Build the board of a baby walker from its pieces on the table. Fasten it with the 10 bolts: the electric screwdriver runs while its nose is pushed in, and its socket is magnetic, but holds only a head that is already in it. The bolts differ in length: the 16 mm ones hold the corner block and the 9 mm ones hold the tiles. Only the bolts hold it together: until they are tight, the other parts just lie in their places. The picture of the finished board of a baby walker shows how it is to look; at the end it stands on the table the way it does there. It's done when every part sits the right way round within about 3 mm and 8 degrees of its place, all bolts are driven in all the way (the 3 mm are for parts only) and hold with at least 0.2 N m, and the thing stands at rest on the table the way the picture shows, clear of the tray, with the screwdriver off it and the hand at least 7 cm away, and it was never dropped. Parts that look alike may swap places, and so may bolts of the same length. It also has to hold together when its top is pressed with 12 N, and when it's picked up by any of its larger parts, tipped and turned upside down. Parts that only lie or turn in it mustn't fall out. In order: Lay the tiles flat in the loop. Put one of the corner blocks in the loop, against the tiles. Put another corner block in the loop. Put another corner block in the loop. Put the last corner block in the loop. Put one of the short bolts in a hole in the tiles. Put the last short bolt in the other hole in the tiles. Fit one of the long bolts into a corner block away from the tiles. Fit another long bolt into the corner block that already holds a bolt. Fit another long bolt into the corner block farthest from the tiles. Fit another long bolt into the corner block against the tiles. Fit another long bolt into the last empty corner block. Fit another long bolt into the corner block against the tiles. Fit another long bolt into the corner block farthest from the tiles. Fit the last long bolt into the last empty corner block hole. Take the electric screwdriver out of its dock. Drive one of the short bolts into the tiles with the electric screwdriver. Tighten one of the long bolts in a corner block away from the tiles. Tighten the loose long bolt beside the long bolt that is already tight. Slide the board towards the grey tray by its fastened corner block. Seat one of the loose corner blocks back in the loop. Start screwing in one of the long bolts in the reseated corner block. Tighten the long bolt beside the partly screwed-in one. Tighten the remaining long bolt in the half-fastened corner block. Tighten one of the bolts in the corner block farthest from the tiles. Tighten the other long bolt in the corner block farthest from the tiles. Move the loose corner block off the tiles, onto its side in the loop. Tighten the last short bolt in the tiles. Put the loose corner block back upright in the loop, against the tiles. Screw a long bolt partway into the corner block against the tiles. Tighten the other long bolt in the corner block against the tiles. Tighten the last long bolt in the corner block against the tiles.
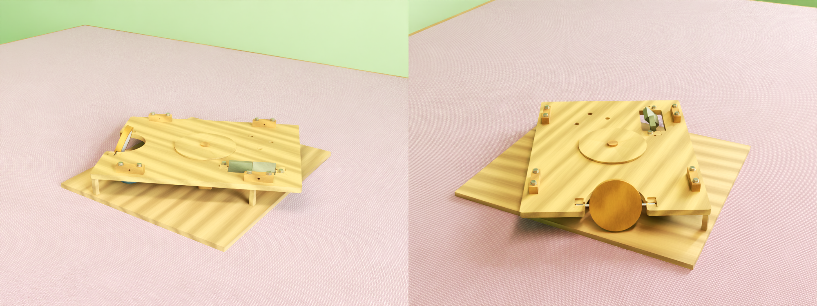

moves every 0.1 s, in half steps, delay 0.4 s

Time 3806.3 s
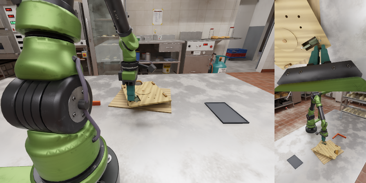C526 R488570369500600500496500400011e469456319

R501500501500464500500
R500500500500484500500
hold
hold
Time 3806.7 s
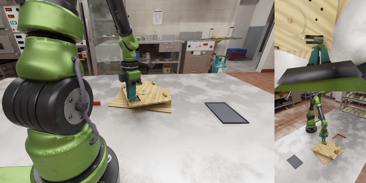C526 R487570370500600500550500413011e471457319

hold
hold
hold
hold
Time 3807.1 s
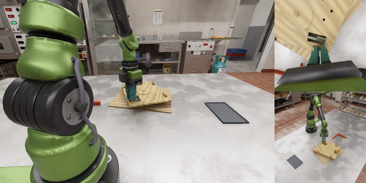C526 R487570370500600500563500423011e472457319

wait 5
R500500500500500500497
R500500500500500500508
hold
hold
R500500500500500500497
R500500500500500500497
hold
hold
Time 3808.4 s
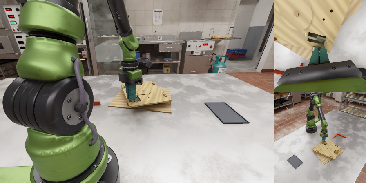C526 R487570370500600500563500422009e472457319

hold
hold
R500500500500506500500
R500500500500522500500
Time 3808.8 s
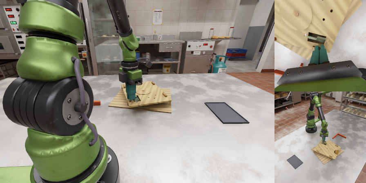C526 R487570370500600500563500422006e472457319

R500500500500542500500
R501500499500560500500
R500500497500572500500
R501500496500578500500
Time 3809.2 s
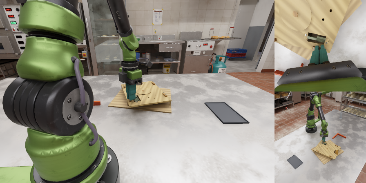C526 R488570370500600500560500420006e472457319

R501500496500578500500
R501500496500578500500
R500500497500576500500
R500500497500576500500e482500502
